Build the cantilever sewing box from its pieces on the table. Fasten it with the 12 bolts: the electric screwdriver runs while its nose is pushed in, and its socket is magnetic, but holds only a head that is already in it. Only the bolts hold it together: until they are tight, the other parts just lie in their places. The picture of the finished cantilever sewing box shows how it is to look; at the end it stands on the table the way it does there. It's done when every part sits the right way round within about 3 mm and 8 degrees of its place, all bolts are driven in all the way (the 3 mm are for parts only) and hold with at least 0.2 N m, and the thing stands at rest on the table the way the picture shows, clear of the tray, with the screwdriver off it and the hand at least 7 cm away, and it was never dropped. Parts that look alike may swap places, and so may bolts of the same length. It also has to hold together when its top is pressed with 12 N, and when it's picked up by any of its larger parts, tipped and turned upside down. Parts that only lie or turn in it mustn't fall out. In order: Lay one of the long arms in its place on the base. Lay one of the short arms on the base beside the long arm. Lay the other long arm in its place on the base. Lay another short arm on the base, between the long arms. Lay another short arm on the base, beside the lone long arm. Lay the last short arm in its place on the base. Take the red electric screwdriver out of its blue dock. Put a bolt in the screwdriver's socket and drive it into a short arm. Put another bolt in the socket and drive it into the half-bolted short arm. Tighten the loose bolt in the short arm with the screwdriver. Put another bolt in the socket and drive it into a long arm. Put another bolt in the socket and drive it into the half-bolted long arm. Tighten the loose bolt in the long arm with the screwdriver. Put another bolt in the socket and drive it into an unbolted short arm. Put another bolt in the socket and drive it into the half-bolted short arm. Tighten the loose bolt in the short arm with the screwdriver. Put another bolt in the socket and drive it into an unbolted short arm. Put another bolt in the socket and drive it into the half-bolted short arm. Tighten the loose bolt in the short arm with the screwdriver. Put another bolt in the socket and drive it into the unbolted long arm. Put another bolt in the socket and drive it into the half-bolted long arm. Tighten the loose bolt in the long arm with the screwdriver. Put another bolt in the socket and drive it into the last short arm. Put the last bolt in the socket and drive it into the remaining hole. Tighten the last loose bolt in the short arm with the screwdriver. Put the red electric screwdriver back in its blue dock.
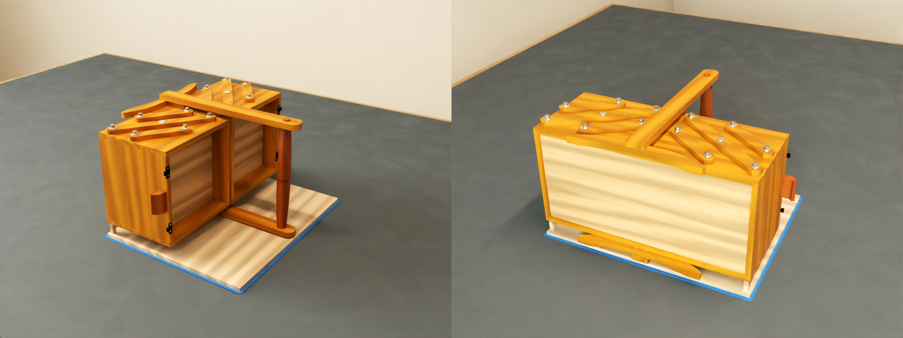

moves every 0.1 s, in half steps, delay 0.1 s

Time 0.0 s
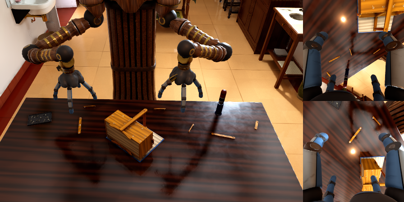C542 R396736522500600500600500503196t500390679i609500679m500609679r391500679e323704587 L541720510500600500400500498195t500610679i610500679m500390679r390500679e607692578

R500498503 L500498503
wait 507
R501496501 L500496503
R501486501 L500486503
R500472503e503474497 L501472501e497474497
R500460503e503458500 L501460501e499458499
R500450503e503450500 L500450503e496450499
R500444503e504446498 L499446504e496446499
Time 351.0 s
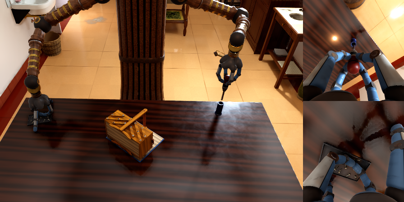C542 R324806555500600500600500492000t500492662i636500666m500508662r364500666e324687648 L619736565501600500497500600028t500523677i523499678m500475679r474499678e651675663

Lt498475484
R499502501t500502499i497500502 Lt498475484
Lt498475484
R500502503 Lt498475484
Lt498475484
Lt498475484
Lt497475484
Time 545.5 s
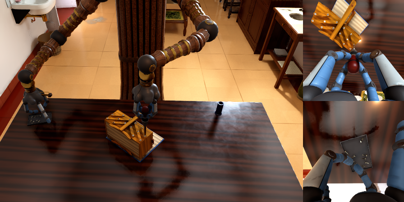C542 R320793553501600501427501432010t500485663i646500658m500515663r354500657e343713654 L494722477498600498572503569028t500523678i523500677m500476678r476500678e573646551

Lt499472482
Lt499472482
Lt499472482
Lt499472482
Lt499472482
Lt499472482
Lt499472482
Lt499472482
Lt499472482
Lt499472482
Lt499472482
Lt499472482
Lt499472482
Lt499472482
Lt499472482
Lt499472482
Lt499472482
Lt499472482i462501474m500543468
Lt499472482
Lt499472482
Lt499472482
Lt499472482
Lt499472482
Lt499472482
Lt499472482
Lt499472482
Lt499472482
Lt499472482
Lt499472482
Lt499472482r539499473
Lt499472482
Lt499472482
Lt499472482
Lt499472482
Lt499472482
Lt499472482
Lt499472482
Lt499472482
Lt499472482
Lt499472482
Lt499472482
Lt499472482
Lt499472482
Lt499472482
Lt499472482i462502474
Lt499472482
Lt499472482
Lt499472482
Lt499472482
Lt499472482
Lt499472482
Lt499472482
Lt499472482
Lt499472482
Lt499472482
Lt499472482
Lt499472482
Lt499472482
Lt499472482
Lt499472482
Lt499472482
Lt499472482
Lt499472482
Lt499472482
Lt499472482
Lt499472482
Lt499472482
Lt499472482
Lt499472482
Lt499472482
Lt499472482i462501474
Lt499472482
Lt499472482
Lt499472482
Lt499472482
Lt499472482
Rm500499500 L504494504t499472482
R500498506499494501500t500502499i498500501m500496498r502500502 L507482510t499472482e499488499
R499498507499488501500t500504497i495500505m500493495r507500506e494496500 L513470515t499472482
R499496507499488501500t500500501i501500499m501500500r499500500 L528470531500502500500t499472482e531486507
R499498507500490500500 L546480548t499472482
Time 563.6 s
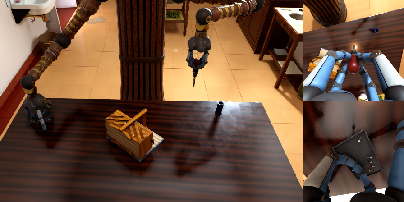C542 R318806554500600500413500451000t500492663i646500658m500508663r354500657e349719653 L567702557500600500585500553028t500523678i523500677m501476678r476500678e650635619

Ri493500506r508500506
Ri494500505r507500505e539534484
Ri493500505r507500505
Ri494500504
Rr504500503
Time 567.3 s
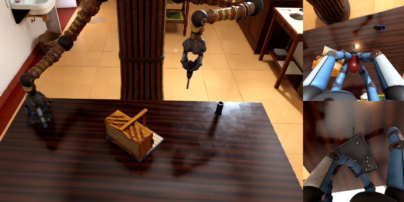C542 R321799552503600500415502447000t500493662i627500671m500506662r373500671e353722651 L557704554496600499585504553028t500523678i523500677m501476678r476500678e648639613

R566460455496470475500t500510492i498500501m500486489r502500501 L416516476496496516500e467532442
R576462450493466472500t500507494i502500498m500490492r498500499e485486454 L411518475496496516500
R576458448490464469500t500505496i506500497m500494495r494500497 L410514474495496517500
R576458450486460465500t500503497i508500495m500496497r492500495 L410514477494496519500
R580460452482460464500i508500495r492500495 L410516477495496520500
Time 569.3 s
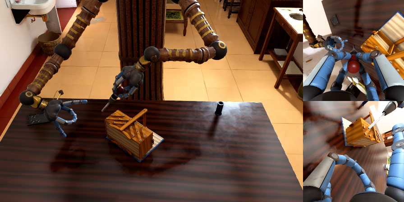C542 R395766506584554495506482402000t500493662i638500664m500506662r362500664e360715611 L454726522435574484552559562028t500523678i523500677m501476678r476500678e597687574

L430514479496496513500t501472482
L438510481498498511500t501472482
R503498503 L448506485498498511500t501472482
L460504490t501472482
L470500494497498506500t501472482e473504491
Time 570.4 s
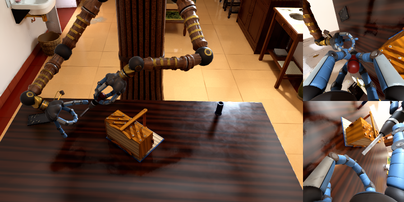C542 R396766506584554494505482402000t500493662i638500664m500506662r362500664e361716612 L431731516427566481543565562028t500523678i523500677m501476678r476500678e578695569

Lt501472482
Lt501472482
Lt501472482m498543468
Lt501472482
Lt501472482
Lt501472482
Lt501472482
Lt501472482
Lt501472482
Lt501472482
Lt501472482
Lt501472482
Lt501472482m499543468
Lt501472482
Lt501472482
Lt501472482
Lt501472482
Lt501472482
Lt501472482m500543468
Lt501472482
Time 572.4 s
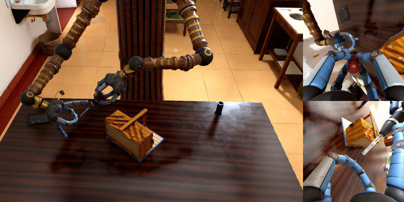C542 R396766506584554494505482402000t500493662i638500664m500506662r362500664e361716612 L431731516427566481543565562028t500523678i523499677m500476678r476500678e578695569

Lt501472482i463501475r539498473
Lt501472482
Lt501472482
Lt501472482
Lt501472482
Lt501472482
Lt501472482
Lt501472482
Lt501472482
Lt501472482
Lt501472482m498543469
Lt501472482
L500498503t501472482r539499473
L494504500t501472482m499543468
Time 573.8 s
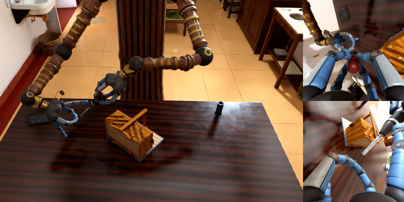C542 R396766506584554494505482402000t500493662i638500664m500506662r362500664e361716612 L431731516427566481543565562028t500523678i523500677m501476678r476500678e578695569

L489508500t501472482
L486510501t501472482
L486510501t501472482
L492508500t501472482
L496504499t501472482i463500475
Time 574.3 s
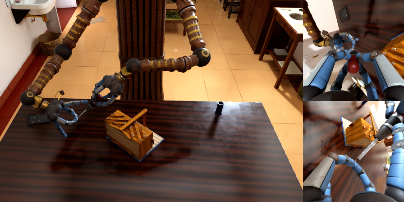C542 R396766506584554494505482402000t500493662i638500664m500506662r362500664e361716612 L427734515427566481543565562028t500523678i523500677m501476678r476500678e575696569

R503496503 L499500501t501472482
Lt501472482
Lt501472482
Lt501472482
Lt501472482
Lt501472482
Lt501472482
Lt501472482
Lt501472482
Lt501472482
Lt501472482
Lt501472482
Lt501472482
Lt501472482
Lt501472482
Lt501472482
Lt501472482
Rt500503497 Lt501472482
Lt501472482
Lt501472482m498543468
Lt501472482
Lt501472482
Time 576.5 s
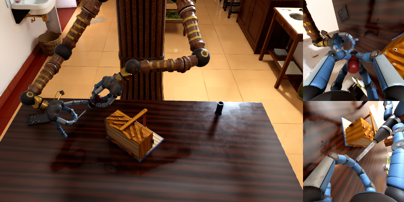C542 R396766506584554494505482402000t500493662i638500664m500506662r362500664e361716612 L426735515427566481543565562028t500523678i523500677m501476678r476500678e574697569

Lt501472482
Lt501472482
Lt501472482
Lt501472482
Lt501472482
L500498503t501472482
L499500501t501472482
L499500501t501472482
L500498503497502500500t501472482m499543469
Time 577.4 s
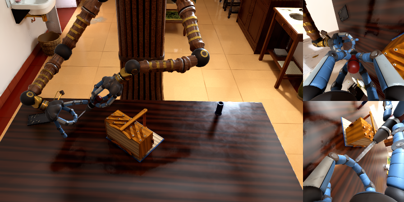C542 R396766506584554494505482402000t500493662i638500664m500506662r362500664e361716612 L426735514427566481543565562028t500523678i523499677m500476678r476500678e573697569

L502498504489512498500t501472482m499543468
R503496503 L503498503479522497500t501472482r539498473
L503498500474524495500t501472482e502472483
L501498501473524494500t501472482
L501498501473524494500t501472482i463501475
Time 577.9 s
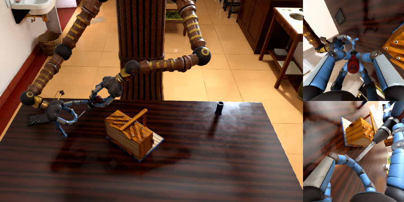C542 R396766506584554494505482402000t500493662i638500664m500506662r362500664e361716612 L426736514427566482554572543028t500523678i523499677m500476678r476500678e574693567

L503498503476524494500t501472482
L501496501476526494500t501472482
L501496501476526494500t501472482
L501496501476524494500t501472482
L503498503474524495500t501472482e497472486
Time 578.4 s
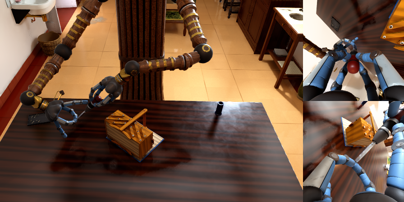C542 R396766506584554494505482402000t500493662i638500664m500506662r362500664e361716612 L426736514427566484566575510028t500523678i523500677m500476678r476500678e575686563

L503496503473524494500t501472482
L503496503474524493500t501472482
L501496501476524494500t501472482
Rt500503498 L503496500474524495500t501472482
L501496501474526495500t501472482
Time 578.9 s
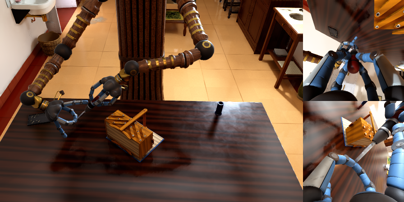C542 R396766506584554494505482402000t500493662i638500664m500506662r362500664e361715612 L426736514428567484569569477028t500523678i523500677m501476678r476500678e575679560

Rm500497498 L503496503476524494500t501472482
L503496503474524493500t501472482
L501496501476522494500t501472482
L501498501486512498500t502472482
L503498503t502472482
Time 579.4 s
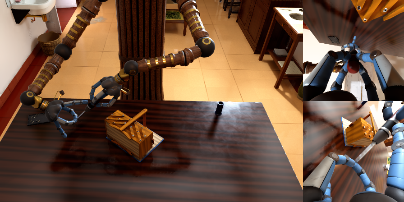C542 R396766506584554494505482402000t500493662i638500664m500506662r362500664e361715612 L426736514428568485564556447028t500523678i523500677m501476678r476500678e575673557

Lt502472482
Lt502472482
Lt502472482
Lt502472482
Lt502472482
Lt502472482
Lt502472482
Lt502472482
Lt502472482
Lt502472482
Lt502472482
Lt502472482
Lt502472482
Lt502472482
Lt502472482
Rt500502498 Lt502472482
L502496504504496501500t502472482
L502498504514486505500t502472482e494506500
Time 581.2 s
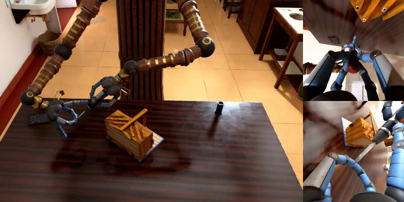C542 R396766506584554494505482402000t500493662i638500664m500506662r362500664e361715612 L426736514428568485564556448028t500523678i523500677m501476678r476500678e575673557

L502498504521480506500t502472482i463501474
L503498503524476506500t502472482
L500498503524476506500t502472482
L502498504526476507500t502472482
L502498504526474507500t502472482
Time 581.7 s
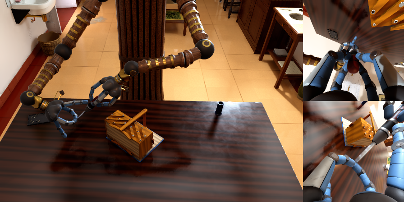C542 R396766506584554494505482402000t500493662i638500664m500506662r362500664e361715612 L425736514428567484569568474028t500523678i523500677m501476678r476500678e575677559

L502498504524474506500t502472482
L502498504521480506500t502472482
L502498504514486505500t502472482
R503498503t500501499m500498499 L501496501507492504500t502472482
Rt500500501m500500501 Lt502472482
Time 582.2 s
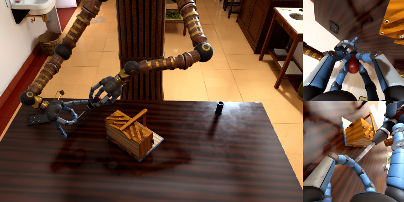C542 R396766506584554494505482402000t500493662i638500664m500506662r362500664e361715612 L425736514427567483567574501028t500523678i523500677m501476678r476500678e575684562

Rt500499500m500501500 Lt502472482
Rt500498500m500502500 Lt502472482
Rt500497499m500503499 Lt502472482m499543468
Rt500497500m500503500 Lt502472482
Rt500495500i503500498m500506500r497500498 Lt502472482
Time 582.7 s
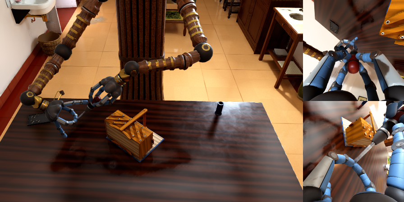C542 R396766506584554494505482402000t500490662i638500664m499509662r362500664e361715612 L425736514427567484567574502028t500523678i523500677m501476678r476500678e574684562

Ri506500496r494500496 Lt502472482i463500474
Ri506500495r494500495 Lt502472482
Rt500499501r496500496 Lt502472482
Ri503500498 Lt502472482
Rr498500498 Lt502472482
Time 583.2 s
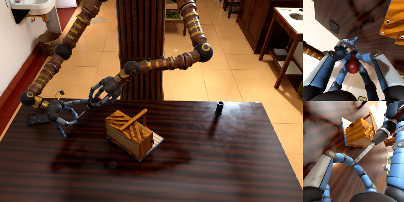C542 R396766506584554494505482402009t500486663i644500659m499514662r356500659e361715612 L425736514427567484567574502028t500523678i523500677m501476678r476500678e575684562

R496494504 Lt502472482
R485488505 Lt502472482
R469486513499498504500i502500498 L513496504t502472482
R457492523498496509500i502500498e475484507 L531494504t502472482
R448502536496494516500 L549486497500500497500t502472482e533480500
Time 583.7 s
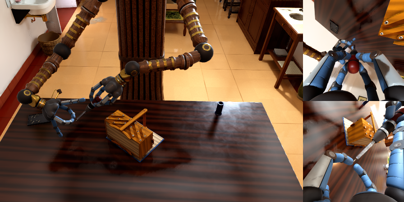C542 R391765508583556495507481402009t500486663i644500659m499514662r355500658e360714612 L427736514427567483567574502028t500523678i523500677m501476678r476500678e575684562

R441512549497492524500 L562474483500502489500t502472482
R434518556497490530500i503500497 L568462465501504482500t502472482
R432522562497488533500 L570452451502506474500t502472482
R430522561497486535500 L571448441502508469500t502472482
R432522559499484537500e470488535 L570446439503510465500t502472482e476400461
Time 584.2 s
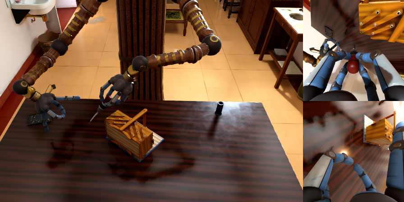C542 R372770522567575498520480404009t500486663i644500660m499514663r355500658e352714623 L445728505438578486578562500028t500523678i523500677m501476678r476500678e583672559

R432522559500482538500 L570444439504510463500t502472482
R430522561499482540500 L570444439503510462500t502472482
R433522561500482538500 L571450438504512460500t502472482
R433522561502482540500e477484536 L574456438506512462500t502472482e437426477
R433522558504482539500 L575466436506510464500t502472482
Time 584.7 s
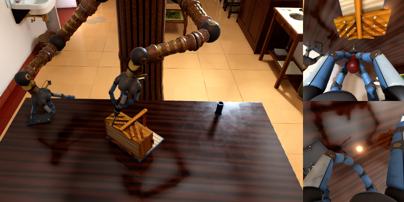C542 R351778538536593505540490409009t500486663i644500660m499514663r355500658e346713636 L465716488468595495595532493028t500523678i523500677m501476678r476500678e576648551

R432522559503482538500 L573474436503510467500t502472482
R436522558504482534500 L567480442505508472500t502472482
R440518556505486530500 L559482451503506476500t502472482e439474490
R444516552504488525500e484488529 L549494461501504482500t502472482
R449516546504490523500 L539508473501504487500t502472482e456496495
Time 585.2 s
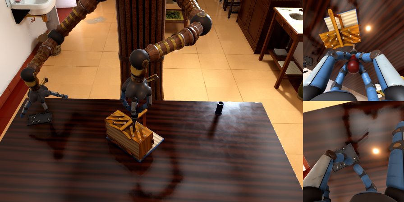C542 R332784553504599511555507417009t500486663i643500660m499514663r355500658e341709649 L483712472493600501599507486028t500523678i523500677m501476678r476499678e562636548

R460520537503492517500e489500517 L525518485501502490500t502472482
R471522525502494513500 L511514494t502472482e474506498
R487528518502496507500e500512500 L504516501t502472482
R495518506 Lt502472482e487498499
R503516503 L503500506t502472482
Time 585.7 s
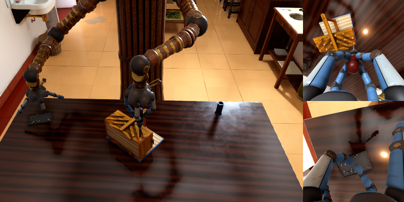C542 R322792560491599513559515420009t500486663i643500660m499514662r354500658e340708655 L488717469498600502599502485028t500523678i523500677m501476678r476499678e558638547

R501502501 Lt502472482
Lt502472482
Lt502472482
Lt502472482
Lt502472482
Lt502472482
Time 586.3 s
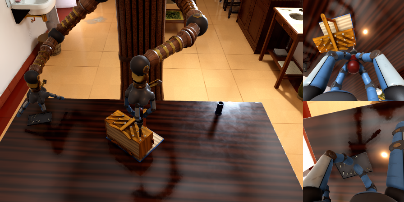C542 R322793560491599513559515420009t500486663i643500660m499514662r354500658e340710655 L488717469498600502599502485028t500523678i523500677m501476678r476499678e558637547

Lt502472482
Lt502472482
Lt502472482
Lt502472482
Lt502472482
Lt502472482
Lt502472482
Lt502472482
Lt502472482
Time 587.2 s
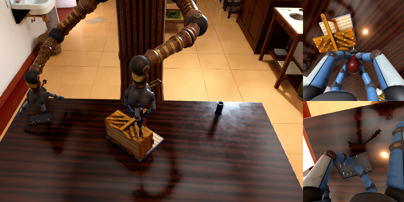C542 R323793560491599513559515420009t500486663i643500660m499514662r354500658e340710655 L488717469498600502599502485028t500523678i523500677m501476678r476499678e558637547

Lt502472482r538499473
Lt502472482
Lt502472482m498543468
Lt502472482
Lt502472482
Lt502472482
Lt502472482
Lt502472482
Lt502472482
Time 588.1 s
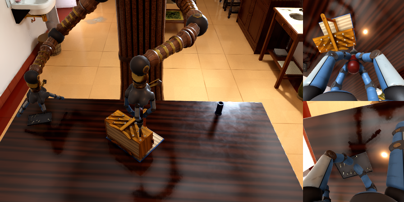C542 R323793560491599513559515420009t500486663i643500660m499514662r354500658e340710655 L488717469498600502599502485028t500523678i523499677m500476678r476500678e558637547

Lt502472482
Lt502472482
Lt502472482
Lt502472482
Lt502472482
Lt502472482
Lt502472482
Lt502472482
Lt502472482
Lt502472482
Lt502472482
Lt502472482
Lt502472482
Lt502472482
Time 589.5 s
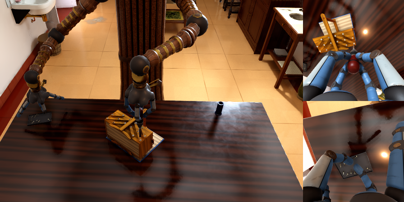C542 R323793560491599513559515420009t500486663i643500660m499514662r354500658e340710655 L488717469498600502599502485028t500523678i523499677m500476678r476500678e558637547

Lt502472482
Lt502472482
Lt502472482
Lt502472482i462501474
Lt502472482
Lt502472482m499543468
Lt502472482
Lt502472482
Lt502472482
Lt502472482
Lt502472482
Lt502472482
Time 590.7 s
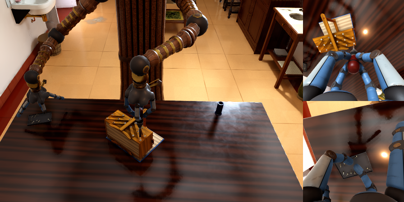C542 R323793560491599513559515420009t500486663i643500660m499514662r354500658e340710655 L488717469498600502599502485028t500523678i523499677m500476678r476500678e558637547

Lt502472482r538498473
Lt502472482
L503498503t502472482
L503502506t502472482
L503506506t502472482
L503508506t502472482
L502506504t502472482
L503504503t502472482
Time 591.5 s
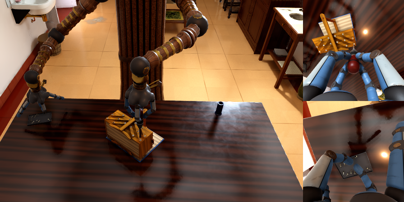C542 R323793560491599513559515420009t500486663i643500660m499514662r354500658e340710655 L488719470498600502599502485028t500523678i523500677m501476678r476500678e558638547

L503502503t502472482
Lt502472482
Lt502472482
Lt502472482
Lt502472482
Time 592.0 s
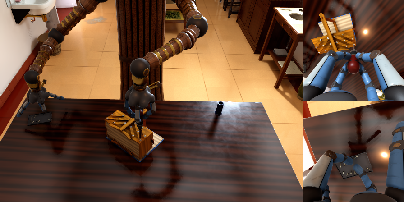C542 R323793560491599513559515420009t500486663i643500660m499514662r354500658e340710655 L488720470498600502599502485028t500523678i523500677m501476678r476500678e558639547

Lt502472482
Lt502472482
Lt502472482
Lt502472482
Lt502472482
Lt502472482
Lt502472482
Lt502472482
Lt502472482
Lt502472482
Lt502472482
Lt502472482
Lt502472482
Lt502472482
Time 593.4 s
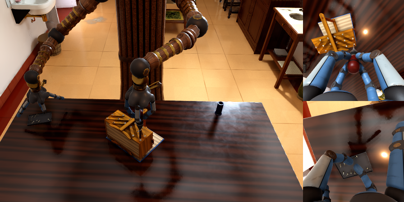C542 R323793560491599513559515420009t500486663i643500660m499514662r354500658e340710655 L488720470498600502599502485028t500523678i523500677m501476678r476500678e558639547

Lt502472482
Lt502472482
Lt502472482
Lt502472482
Lt502472482
Lt502472482
Lt502472482
Lt502472482
Lt502472482
Lt502472482
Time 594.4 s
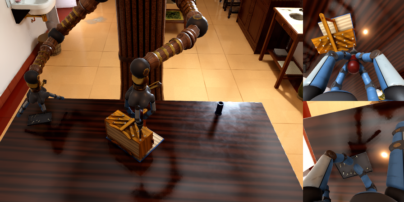C542 R323793560491599513559515420009t500486663i643500660m499514662r354500658e340710655 L488720470498600502599502485028t500523678i523500677m501476678r476500678e558639547

L504498504t502472482
L504500504t502472482
L504502504t502472482
L502500504t502472482
L502498504t502472482
L503498503t502472482
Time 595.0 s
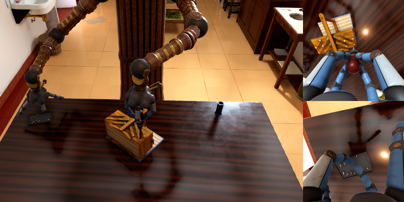C542 R323793560491599513559515420009t500486663i643500660m499514662r354500658e340710655 L488721470498600502599502485028t500523678i523500677m501476678r476500678e558640547

L503498503t502472482
L503500503t502472482
L503500503t502472482
L503502503t502472482
Lt502472482
